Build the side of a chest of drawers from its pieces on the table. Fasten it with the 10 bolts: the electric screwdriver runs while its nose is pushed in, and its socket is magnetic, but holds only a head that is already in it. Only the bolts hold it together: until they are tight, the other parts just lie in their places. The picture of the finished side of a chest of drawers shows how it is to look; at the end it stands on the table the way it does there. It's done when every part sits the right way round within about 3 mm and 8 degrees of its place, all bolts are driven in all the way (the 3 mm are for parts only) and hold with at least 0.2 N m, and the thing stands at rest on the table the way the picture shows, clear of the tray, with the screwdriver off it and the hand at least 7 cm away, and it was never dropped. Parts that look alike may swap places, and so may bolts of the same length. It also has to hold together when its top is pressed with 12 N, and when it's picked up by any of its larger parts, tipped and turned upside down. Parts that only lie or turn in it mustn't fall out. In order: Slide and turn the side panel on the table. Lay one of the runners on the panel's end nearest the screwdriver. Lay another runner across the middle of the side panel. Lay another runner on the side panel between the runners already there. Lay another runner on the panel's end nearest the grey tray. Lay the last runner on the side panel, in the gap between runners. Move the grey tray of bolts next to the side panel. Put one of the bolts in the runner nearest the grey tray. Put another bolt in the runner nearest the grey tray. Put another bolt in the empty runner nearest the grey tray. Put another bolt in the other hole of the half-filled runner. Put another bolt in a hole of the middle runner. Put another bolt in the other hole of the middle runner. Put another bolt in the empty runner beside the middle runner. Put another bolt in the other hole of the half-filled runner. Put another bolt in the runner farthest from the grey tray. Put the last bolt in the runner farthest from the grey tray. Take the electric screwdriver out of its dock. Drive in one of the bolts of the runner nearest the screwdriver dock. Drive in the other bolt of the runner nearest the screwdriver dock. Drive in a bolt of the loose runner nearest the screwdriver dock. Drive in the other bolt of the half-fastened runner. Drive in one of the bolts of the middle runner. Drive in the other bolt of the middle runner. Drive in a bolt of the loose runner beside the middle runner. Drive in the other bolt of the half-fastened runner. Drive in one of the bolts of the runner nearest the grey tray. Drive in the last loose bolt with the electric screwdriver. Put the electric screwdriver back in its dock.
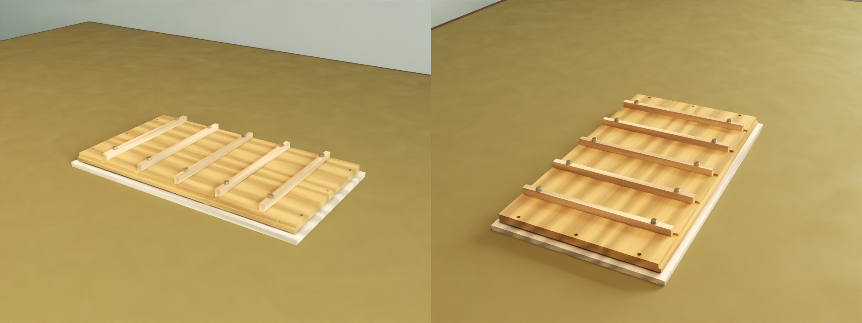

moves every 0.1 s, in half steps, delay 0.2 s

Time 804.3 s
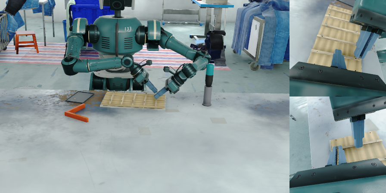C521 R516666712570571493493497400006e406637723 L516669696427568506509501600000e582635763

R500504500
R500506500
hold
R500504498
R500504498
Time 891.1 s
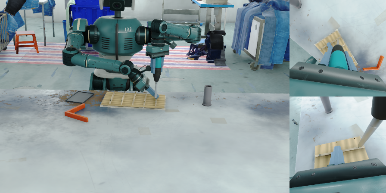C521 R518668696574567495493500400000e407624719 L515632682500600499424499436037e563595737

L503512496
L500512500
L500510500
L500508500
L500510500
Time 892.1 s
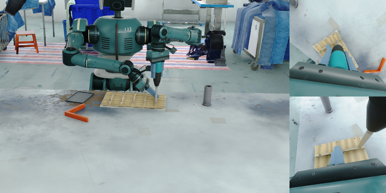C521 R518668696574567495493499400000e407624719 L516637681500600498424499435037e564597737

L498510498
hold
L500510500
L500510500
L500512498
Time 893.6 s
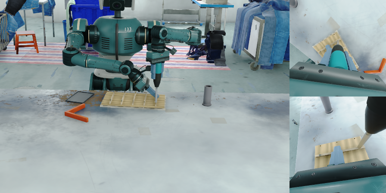C521 R518668696574567495493499400000e407624719 L516638681500600498424499435037e564598737

hold
hold
L500512500
hold
hold
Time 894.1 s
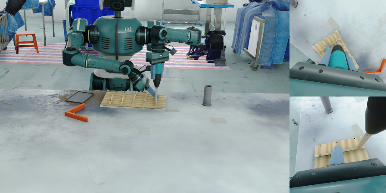C521 R518668696574567495493499400000e407624719 L516638681500600499424499435037e564598737

hold
hold
L500512498
hold
hold
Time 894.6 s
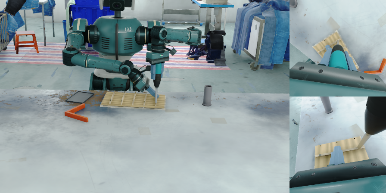C521 R518668696574567495493499400000e407624719 L516638681500600499424499435037e564598737

L498512500
hold
hold
hold
L500512498
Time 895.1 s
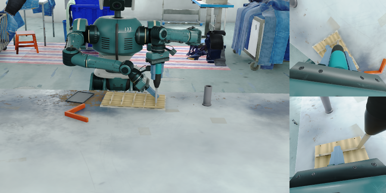C521 R518668696574567495493499400000e407624719 L516638681500600499424499435037e564598737

hold
hold
hold
hold
L500512500
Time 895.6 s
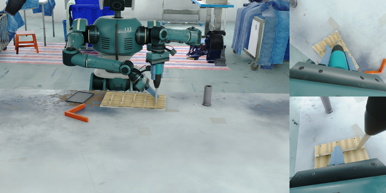C521 R518668696574567495493499400000e407624719 L516639681500600499424499435037e564598737

hold
hold
hold
hold
hold
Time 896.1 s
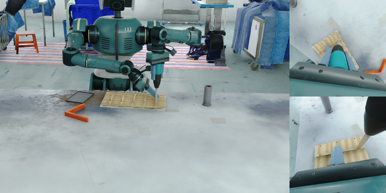C521 R518668696574567495493499400000e407624719 L516639681500600499424499435037e564598737

L498512498
hold
L500512500
hold
hold
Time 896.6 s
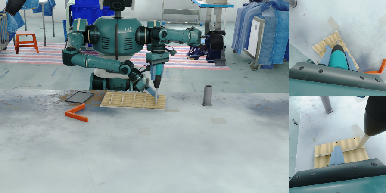C521 R518668696574567495493499400000e407624719 L516639681500600499424499435037e564598737

L498512500502504500500
hold
hold
L500512500
hold
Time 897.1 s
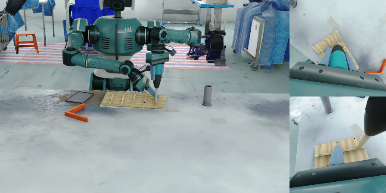C521 R518668696574567495493499400000e407624719 L516639681500600499423500436037e564598737

hold
hold
Le492576486
hold
hold
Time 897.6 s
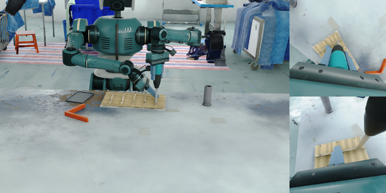C521 R518668696574567495493499400000e407625719 L516639681501600499423499436037e563604736

hold
R500508500
hold
R500510500
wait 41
L500508498
L500504498e504492503
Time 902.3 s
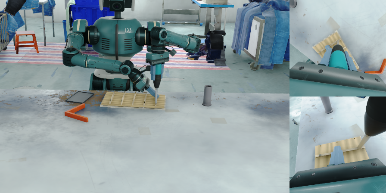C521 R518668696574567495493499400000e407625719 L516639681500600499423499436037e563607735

L500498498
L500496500e503484505
L500494500
L500490500e502484502
L500486500
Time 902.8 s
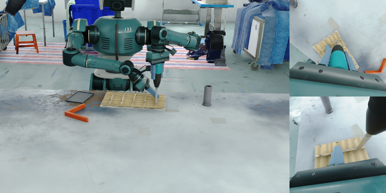C521 R518668696574567495493499400000e407625719 L516638681500600499423500436037e563604736

R498508502 L500484500e501480504
R498506500 L500488500
R498502500 L500488500e499482504
R496494499 L500488500
R492486500 L498486500e500482502
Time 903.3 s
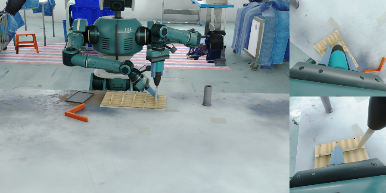C521 R518668696574567495493500400000e407624719 L516635681500600499423499436037e563599736

R479482502 L490486500
R462488505 L481490504
R449498502 L466494506
R446502504 L454492507
R458504504 L449492509
